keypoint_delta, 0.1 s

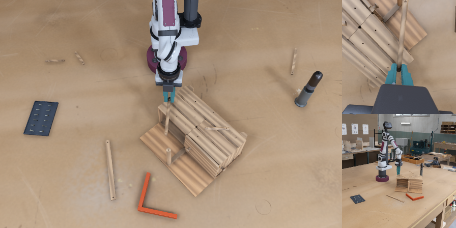R -17 925 585, -1 100 -1, -100 -1 8, 10. Camera 1090, -1 87 49, 100 1 0

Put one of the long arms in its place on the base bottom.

R540503528497500502506500501
